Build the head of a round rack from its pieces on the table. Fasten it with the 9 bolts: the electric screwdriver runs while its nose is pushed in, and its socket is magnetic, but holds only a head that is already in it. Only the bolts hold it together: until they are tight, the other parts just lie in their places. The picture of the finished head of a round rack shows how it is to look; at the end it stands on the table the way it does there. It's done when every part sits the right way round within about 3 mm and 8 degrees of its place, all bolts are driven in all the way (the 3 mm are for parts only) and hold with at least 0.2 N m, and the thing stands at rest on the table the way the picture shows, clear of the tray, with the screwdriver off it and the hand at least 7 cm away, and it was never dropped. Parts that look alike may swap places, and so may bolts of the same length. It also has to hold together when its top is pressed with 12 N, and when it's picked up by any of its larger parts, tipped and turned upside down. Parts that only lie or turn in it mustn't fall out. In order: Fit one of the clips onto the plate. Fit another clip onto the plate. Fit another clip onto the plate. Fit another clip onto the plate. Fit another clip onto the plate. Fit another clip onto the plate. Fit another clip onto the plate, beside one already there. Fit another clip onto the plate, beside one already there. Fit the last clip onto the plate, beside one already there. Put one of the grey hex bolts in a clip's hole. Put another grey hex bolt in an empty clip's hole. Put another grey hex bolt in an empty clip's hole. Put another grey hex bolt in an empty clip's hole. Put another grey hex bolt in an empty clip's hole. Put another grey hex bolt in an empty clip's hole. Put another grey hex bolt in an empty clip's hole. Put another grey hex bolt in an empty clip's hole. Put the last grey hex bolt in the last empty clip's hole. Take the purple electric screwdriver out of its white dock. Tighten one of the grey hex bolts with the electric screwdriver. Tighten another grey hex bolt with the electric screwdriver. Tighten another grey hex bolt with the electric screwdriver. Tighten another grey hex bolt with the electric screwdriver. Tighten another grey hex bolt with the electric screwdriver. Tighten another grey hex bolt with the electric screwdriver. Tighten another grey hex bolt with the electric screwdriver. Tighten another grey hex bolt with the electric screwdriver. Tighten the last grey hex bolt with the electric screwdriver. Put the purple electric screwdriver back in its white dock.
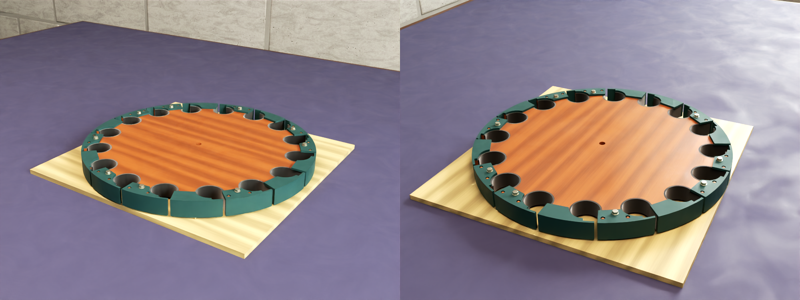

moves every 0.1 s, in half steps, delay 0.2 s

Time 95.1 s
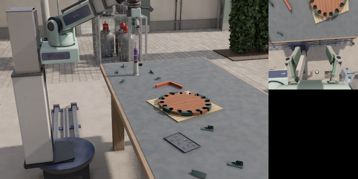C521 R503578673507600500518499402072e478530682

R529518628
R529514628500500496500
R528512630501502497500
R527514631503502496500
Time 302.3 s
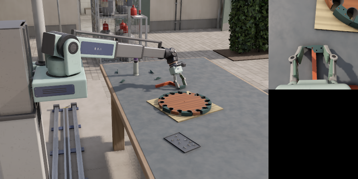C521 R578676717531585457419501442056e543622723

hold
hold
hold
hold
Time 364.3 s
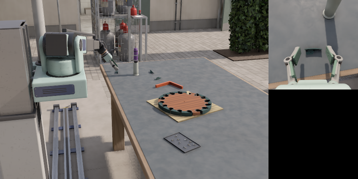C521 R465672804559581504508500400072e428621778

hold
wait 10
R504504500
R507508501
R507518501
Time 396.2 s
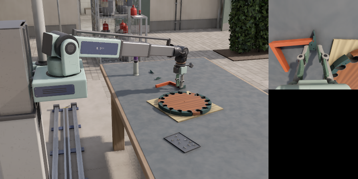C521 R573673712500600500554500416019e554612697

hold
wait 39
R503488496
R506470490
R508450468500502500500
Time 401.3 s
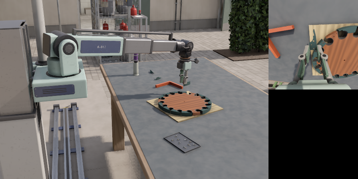C521 R576658686499600501547501411020e556597670

R503484364498514501500
R502488362500514500500
R501490360501514502500
R501494360501512502500
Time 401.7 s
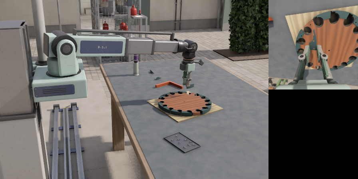C521 R576654663498600501539501408020e555594650

R500500363499512503500
R499506366498514501500
R499510366498514501500
R500518363498514501500
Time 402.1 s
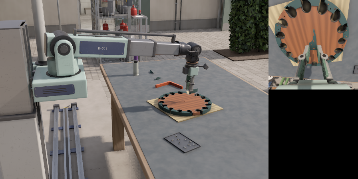C521 R577653641497600502532503405020e555594629

R500526363501514502500
R499542382501514502500
R498560412
R497568449498506501500
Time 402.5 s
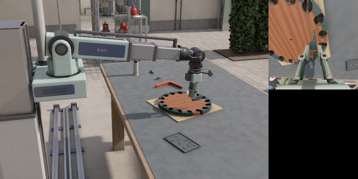C521 R576657618497600502524503403020e554597610

R497564479
R500544496
hold
R499508503
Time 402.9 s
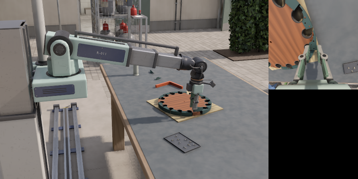C521 R576667610496600502521503402020e554606605

hold
hold
hold
hold
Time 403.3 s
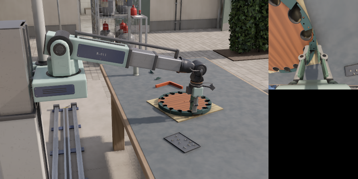C521 R576669610496600502521503402020e554607605

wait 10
R501506502
R500510504502500499500
R500512504
R500510504
R499508503
R499506503
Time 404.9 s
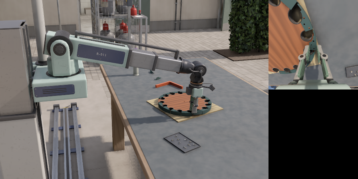C521 R576670611496600503521503402020e554608605

hold
R500502500500500500514
R500502500500500500504
hold
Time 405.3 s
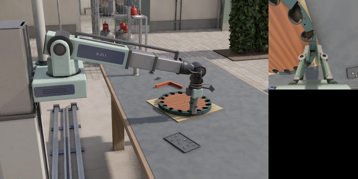C521 R576671611497600503521503402020e554609605

hold
R500500500
hold
hold
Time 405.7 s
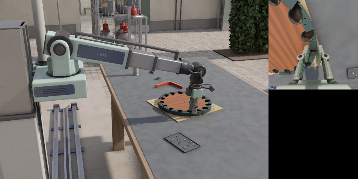C521 R576671611497600503521504402024e554609605

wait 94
R499486503
R497466506
R494446531502504504500
R489438563507510508540
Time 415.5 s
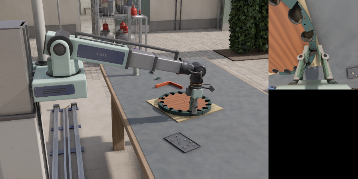C521 R576670611497600503521503402024e554607606

R484442595509518513540
R478450614512522518540
R473462626514524522540
R472474632514524522540
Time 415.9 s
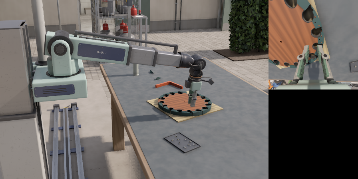C521 R574661622492599507514508401024e555599614

R469484635514524522533
R468490636513524523500
R469492638513524523500
R470494637513524525500
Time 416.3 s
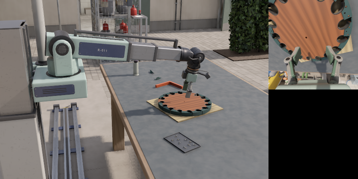C521 R570656643482597516499516401072e556598629

R471494634512524526500
R472496632511522524500
R471500634509522525500
R470504637509522525500
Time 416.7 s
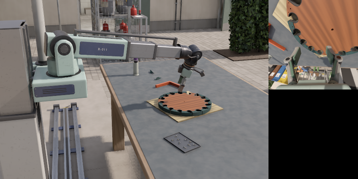C521 R565655666472593525483521404072e558599644

R469506638509522525500
R470504637509520525500
R472504636507520526500
R477504636508520527500
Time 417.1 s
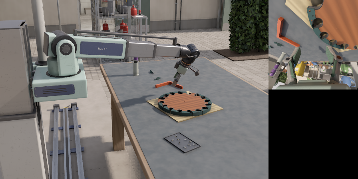C521 R560656688463587533469522408072e559603660

R478508638506520528500
R473510638506520528500
R469512638506518528500
R463514637506518528500
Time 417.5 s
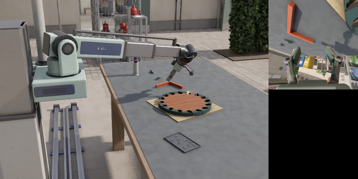C521 R556656711454579541455519413072e561608677

R466514633505518529500
R471516630505518529500
R475520630504518532500
R474528628504518532500
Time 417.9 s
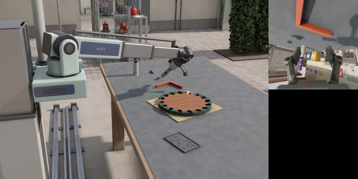C521 R551659733447570548444513418072e561615694

R473538622503516530500
R476546609503512526500
R482550583502508520500
R489554551
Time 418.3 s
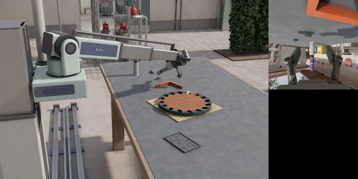C521 R547664754440559554435504424072e561626710

R496542525
hold
hold
R500502500
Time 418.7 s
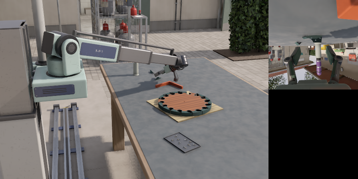C521 R545671763438554556433499426072e562634715

hold
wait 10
R500508500
R498526501
R496536502
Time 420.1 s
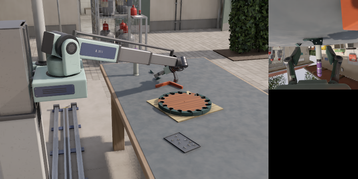C521 R545672763438555556433500426072e562634715

R496532502
R498518501500500500481
hold
R500504500
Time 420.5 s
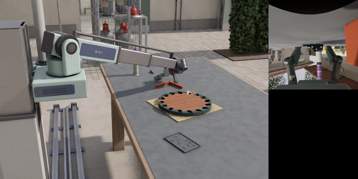C521 R544677763438554556433500426072e561639716

hold
hold
hold
R500502500500500500495
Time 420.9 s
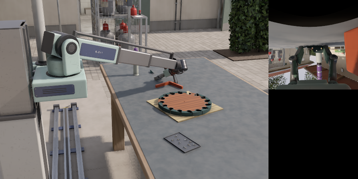C521 R545677763438554557433500426056e561639716

hold
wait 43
R500492500
R501472497499500498500
R508452486491500491500
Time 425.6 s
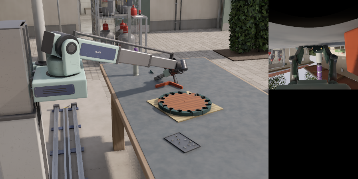C521 R545677763438554556433500426056e561639716

R523438467475502479500
R541438446458502466500
R554446427445504455500
R560458414438504450500
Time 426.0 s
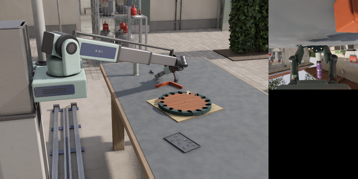C521 R547670760442562552432498426056e561626715

R564470405436506446500
R567480402435506444500
R569488401436506442500
R572492403436506442500
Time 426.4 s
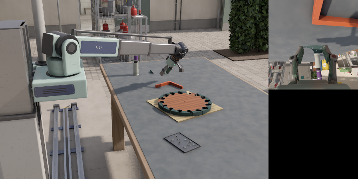C521 R556664746464589528429493430056e557607714

R575496404438506441500
R578504405438508441500
R574514407439508438500
R564532417440506441500
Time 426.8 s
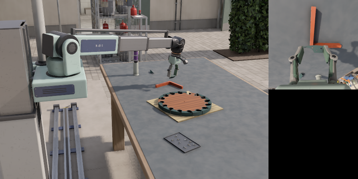C521 R568663730496600494424493435056e551603717

R549548435448504446500
R530558459458502457500
R511558483474502473500
R496548497
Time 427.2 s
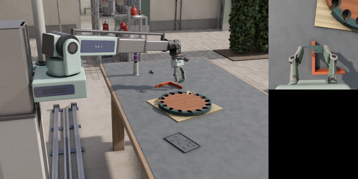C521 R578668717526589463420498440056e545614721

R493530504
hold
hold
hold
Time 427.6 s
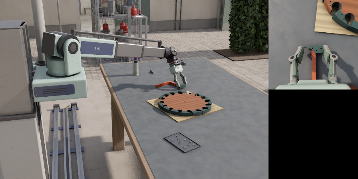C521 R579675716533583456420500440056e542622723

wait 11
R499502503
R497504504502498499500
R498508505
R497508504
hold
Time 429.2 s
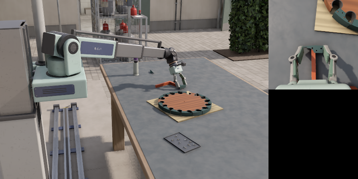C521 R578675716533584456420500440056e542622724

R498502501500500500516
hold
hold
hold
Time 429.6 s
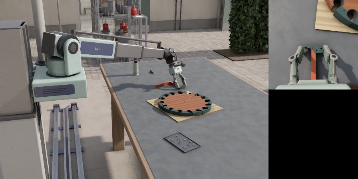C521 R578676716533584457420500439065e542623724

hold
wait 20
R500494500
R500474500
R500460500500494504500
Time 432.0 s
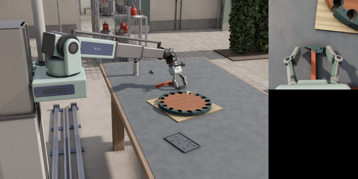C521 R578676716533584457420500439072e542623724

R497458499500478516500
R496470497500460530500
R494482494501446538500
R493490492501436543500
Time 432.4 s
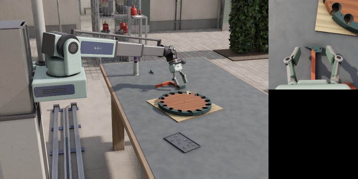C521 R578670717532585459424497435072e542616722

R493494492502432542500
R493498492504428541460
R492500490508428539460
R492502490509426536460
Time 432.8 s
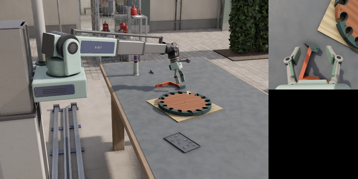C521 R576669716524592469455482413072e545611715

R492502490512426534460
R495500491513424532483
R494498489514424529500
R495498491514424526500
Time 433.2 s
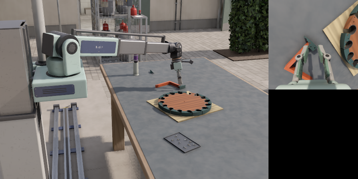C521 R575669714514597482498482402032e549609707

R495502491517430523500
R497508495517438518500
R498516496514454513500
R501520497508470507500
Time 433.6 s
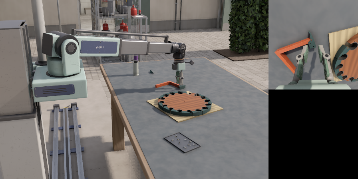C521 R573669713504600495541494409029e553608699

hold
R500510500
hold
hold
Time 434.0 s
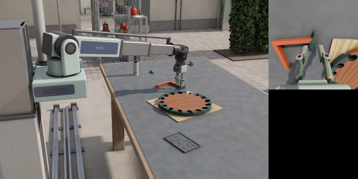C521 R573671712500600500556500417029e554610697

R500500500
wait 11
R500504500
R500506500
R500508500
